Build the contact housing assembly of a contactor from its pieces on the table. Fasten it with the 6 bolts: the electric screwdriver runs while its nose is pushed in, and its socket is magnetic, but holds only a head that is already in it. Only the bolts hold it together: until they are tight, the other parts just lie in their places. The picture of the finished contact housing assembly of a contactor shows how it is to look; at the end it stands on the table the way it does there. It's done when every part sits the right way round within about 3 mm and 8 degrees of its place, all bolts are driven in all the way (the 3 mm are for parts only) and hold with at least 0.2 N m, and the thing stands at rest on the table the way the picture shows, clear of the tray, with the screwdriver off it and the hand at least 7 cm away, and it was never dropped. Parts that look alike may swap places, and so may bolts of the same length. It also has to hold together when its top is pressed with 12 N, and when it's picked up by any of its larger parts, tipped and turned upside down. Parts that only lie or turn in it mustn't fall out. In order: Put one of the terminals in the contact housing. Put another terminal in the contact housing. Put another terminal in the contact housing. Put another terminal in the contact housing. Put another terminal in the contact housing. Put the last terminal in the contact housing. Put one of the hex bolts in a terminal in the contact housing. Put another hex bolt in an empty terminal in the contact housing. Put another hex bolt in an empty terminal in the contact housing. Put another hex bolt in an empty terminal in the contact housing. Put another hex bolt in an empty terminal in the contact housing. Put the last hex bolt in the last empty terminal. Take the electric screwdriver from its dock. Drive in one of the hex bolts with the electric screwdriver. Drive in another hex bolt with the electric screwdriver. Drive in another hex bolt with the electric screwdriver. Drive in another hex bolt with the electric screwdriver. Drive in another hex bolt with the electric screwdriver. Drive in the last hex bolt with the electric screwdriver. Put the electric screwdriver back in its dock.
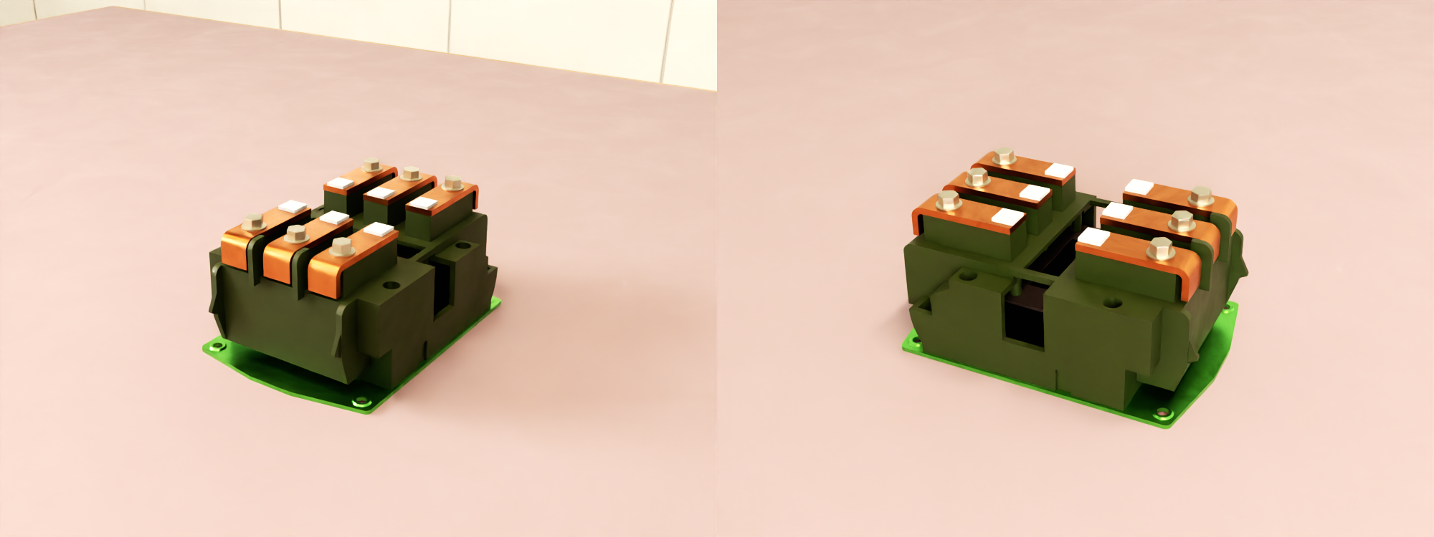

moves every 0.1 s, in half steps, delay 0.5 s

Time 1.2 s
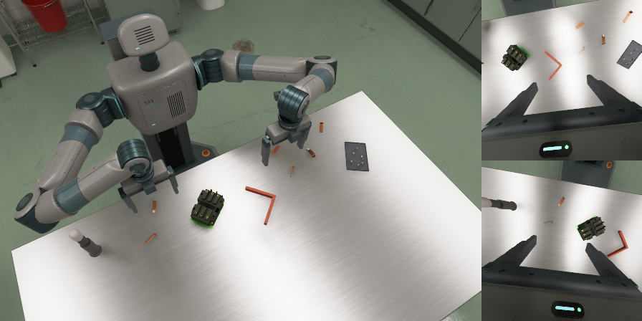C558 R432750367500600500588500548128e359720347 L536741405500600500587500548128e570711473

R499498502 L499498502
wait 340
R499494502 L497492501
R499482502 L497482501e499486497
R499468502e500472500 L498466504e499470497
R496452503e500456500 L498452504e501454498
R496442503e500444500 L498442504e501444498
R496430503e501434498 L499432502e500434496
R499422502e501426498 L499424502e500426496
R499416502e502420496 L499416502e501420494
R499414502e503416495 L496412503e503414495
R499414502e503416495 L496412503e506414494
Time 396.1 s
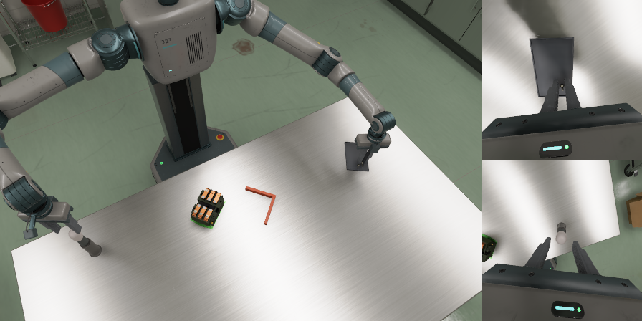C558 R361764347500600501400500502056e307699414 L635821447501600497600499504016e589743520

hold
hold
hold
hold
hold
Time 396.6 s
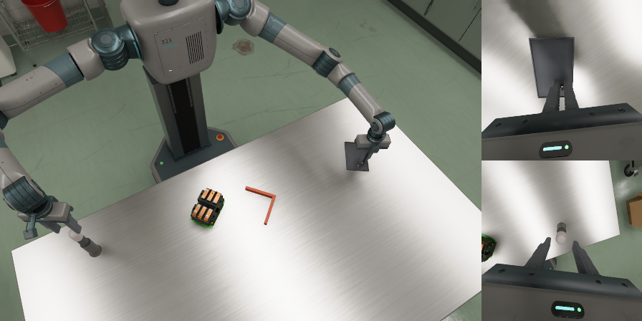C558 R361764347500600501400500502056e307699414 L635822447500600496600500504011e588743520

hold
hold
Le487520486
hold
hold
L501498503501500498500
L501498503
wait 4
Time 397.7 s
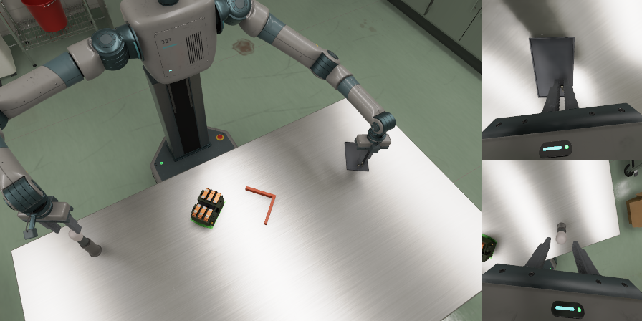C558 R361764347500600501400500502056e307699414 L635822447500600496600500504011e587746519

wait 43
L499490502
L498476504
L492458502501498503500
L479446497502496505500
L453446490503490511500
L420460479506482519500
L390476472509474525500
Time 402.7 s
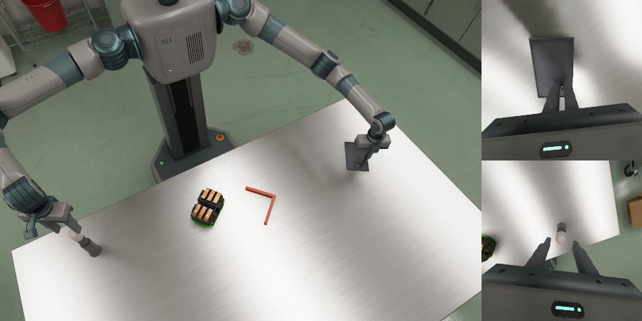C558 R361764347500600501400500502056e307699414 L635820447501600497600500504011e587745520

L374484468511470529500
L368484467511470531500
L367482468511470531500
L367484468511470531500e484514471
L370486468513470530500e490504472
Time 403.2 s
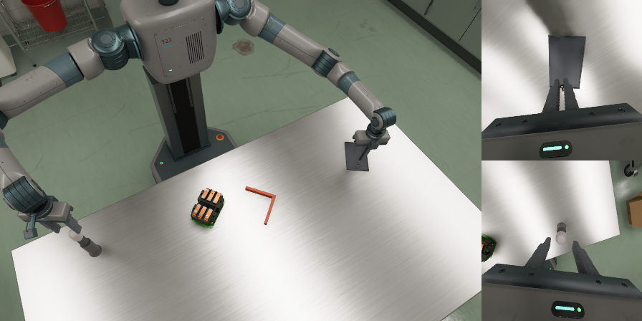C558 R361764348500600501400500502056e307699414 L623811443491600499599509514011e587745519

L373488469516470529500e495498472
L373488469516472529500e495496472
L372488471518472530500
L372486471518472530500e483506468
L373486469519472528500e482508465
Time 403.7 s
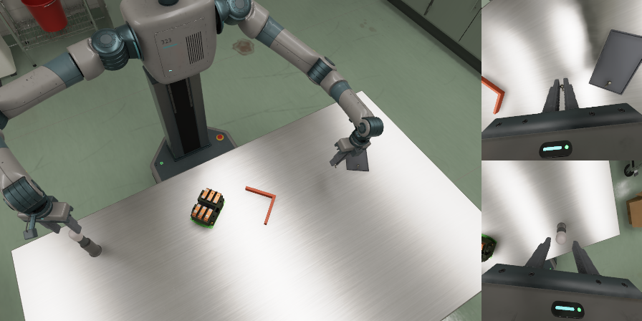C558 R361764347500600501400500502056e307699414 L594808436470595503589527537011e583749513

L374484468520474529500
L372484467521474528500
L372482467523474529500
L372482467524476527500
L372482467524478527500
